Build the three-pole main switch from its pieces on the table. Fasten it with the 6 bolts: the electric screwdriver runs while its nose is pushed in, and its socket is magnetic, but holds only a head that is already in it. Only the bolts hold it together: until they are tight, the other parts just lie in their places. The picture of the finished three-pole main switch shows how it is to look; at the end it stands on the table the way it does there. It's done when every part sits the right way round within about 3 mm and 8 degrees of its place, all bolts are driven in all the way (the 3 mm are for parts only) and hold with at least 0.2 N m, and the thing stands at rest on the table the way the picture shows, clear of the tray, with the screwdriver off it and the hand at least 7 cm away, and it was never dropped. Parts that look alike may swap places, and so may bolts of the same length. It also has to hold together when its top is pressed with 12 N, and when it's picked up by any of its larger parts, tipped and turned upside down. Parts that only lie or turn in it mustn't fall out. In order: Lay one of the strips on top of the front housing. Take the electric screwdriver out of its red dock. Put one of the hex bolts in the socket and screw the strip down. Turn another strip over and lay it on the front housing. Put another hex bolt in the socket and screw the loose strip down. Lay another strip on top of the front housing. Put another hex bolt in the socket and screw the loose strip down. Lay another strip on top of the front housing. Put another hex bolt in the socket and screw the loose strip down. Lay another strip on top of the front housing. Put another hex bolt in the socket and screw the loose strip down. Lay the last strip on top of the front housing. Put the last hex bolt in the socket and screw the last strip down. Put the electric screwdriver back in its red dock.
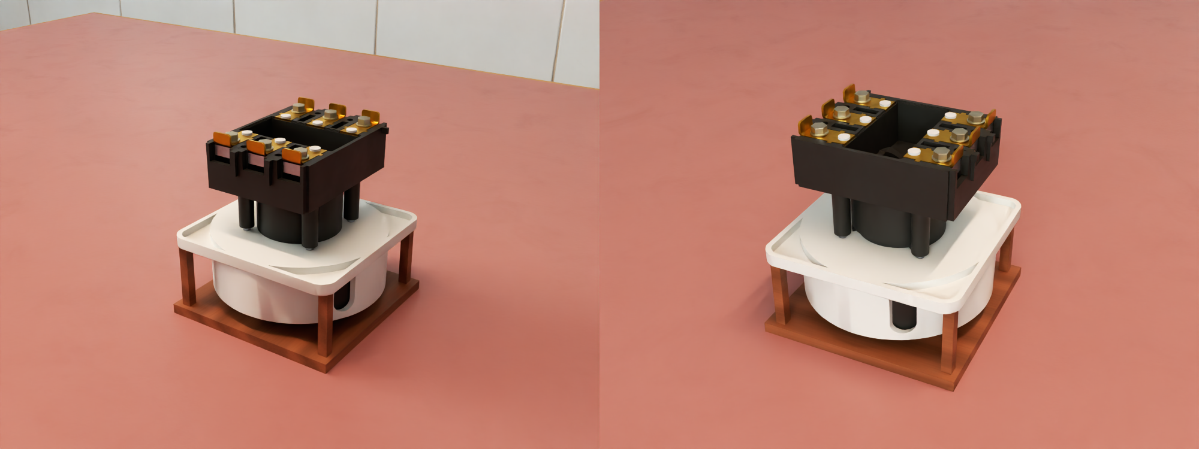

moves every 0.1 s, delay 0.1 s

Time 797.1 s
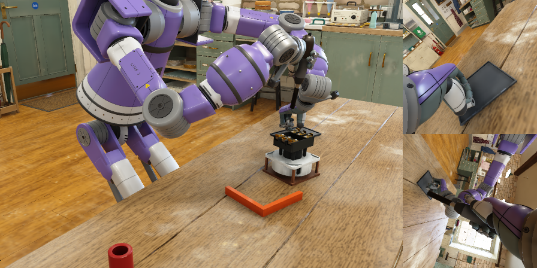C521 R580555517589539524478491597000t564596579i521534579m505530566r489529567e483571469 L578622568499600501544502410000t518459605i519446607m507455563r490457556e576540606

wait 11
Li504516488
hold
hold
Li504516488
hold
hold
hold
hold
hold
R501500502 L501498501
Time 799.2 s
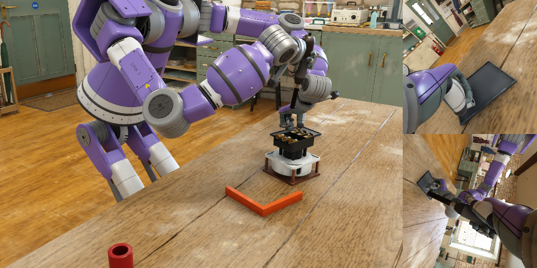C521 R580555517589539524478491597000t564596579i521534579m505530566r489529567e483571469 L578622568499600501544502410000t518459605i519446607m507455563r490457556e576540606

R505501507 L504490503500499500500
R510504513 L508484506500496500500
R515507520 L512484509500490500500
R520510526e516501514 L514488511500485500500e500492511
